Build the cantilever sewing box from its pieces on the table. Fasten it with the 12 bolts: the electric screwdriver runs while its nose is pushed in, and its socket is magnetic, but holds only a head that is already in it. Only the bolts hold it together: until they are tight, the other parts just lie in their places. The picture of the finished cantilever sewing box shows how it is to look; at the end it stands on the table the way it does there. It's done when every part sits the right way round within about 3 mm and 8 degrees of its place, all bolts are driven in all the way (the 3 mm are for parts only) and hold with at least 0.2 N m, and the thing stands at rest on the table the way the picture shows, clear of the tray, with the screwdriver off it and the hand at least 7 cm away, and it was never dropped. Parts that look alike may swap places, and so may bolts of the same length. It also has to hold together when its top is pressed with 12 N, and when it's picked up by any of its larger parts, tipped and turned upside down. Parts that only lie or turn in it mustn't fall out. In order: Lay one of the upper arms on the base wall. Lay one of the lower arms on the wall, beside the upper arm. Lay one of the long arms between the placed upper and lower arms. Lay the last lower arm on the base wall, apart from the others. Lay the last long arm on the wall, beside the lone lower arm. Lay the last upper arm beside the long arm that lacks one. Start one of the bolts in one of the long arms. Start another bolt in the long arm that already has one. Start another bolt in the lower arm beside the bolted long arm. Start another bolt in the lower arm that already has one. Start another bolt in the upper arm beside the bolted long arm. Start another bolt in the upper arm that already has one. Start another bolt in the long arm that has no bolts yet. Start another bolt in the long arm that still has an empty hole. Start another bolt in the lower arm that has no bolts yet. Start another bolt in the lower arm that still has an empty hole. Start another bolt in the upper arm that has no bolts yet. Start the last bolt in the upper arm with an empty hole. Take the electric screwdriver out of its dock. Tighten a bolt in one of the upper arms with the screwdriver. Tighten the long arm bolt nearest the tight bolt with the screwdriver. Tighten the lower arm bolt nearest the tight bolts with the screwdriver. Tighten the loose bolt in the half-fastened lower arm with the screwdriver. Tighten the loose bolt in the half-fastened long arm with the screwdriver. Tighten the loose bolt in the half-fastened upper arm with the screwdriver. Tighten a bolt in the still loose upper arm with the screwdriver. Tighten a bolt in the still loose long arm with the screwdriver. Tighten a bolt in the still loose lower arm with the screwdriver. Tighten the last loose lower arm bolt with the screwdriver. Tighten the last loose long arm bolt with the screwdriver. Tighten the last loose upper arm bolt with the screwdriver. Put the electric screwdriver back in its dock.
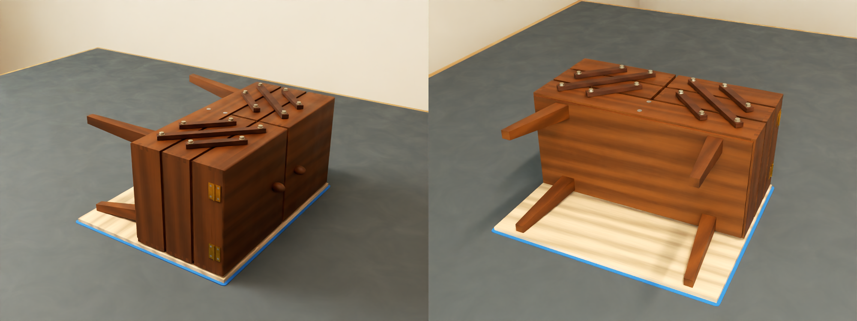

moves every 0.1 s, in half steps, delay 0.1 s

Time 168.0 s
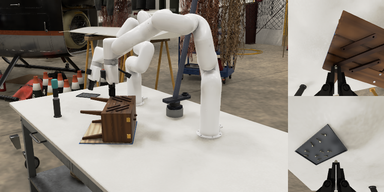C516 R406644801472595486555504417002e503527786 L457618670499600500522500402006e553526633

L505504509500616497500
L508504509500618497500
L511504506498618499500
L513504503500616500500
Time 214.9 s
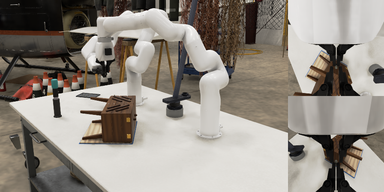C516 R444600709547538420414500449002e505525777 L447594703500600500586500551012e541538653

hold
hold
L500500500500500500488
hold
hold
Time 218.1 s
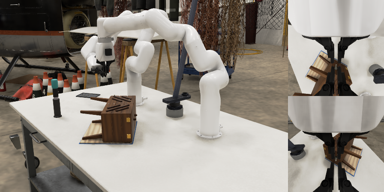C516 R442600712547538420414500449008e503524777 L447594703500600500586500551006e541538653

R444506578497490526500 L511500483
R437510583494484542500 L522500466
R438510579494480552500 L536500447
R435512576494476557500 L551500431
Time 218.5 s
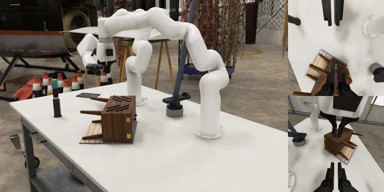C516 R431601727545544422419483444008e495522774 L449594699500600500586500551006e545535651

R432514574496472559500 L562502421500498500500
R435518571497472557500 L564512418500492500500
R438516573499470556500 L560530423498484499500
R442516577501468555500 L551546431498476499500
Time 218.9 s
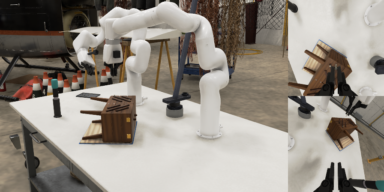C516 R417604743537558427445451433008e487521771 L461595684499600500585500553006e559525639

R445516577501466555500 L542558449498470499500
R448520576501466552500 L528558466500472500500
R452524577502464551500 L516552480500480500500
R461528576505462551500 L506542489500490500500
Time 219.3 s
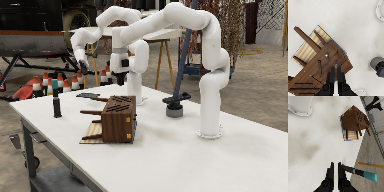C516 R405608760527571435485437424008e479521768 L470606672500600500573500568006e567522632

R467532582507460552500 L503528497500496500500
R474536579508458550500 L503518500
R481540577509458546500
R488542578510458544500
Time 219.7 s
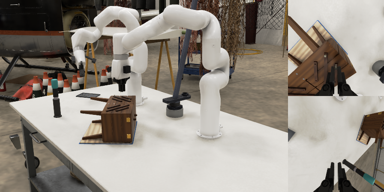C516 R398614776517582445531442424008e474521767 L471613671500600500570500572006e566522632

R498548578512456546500 L499500502
R504550581513456544500
R509554577516454541500
R511554579517452540500
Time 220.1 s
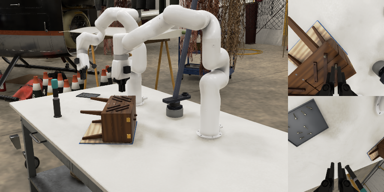C516 R397624793505589455569464437008e472521766 L471613671500600500570500572006e566522633

R512556577518454538500
R512560574518456535500
R512562561517462530500
R509560546514472521500
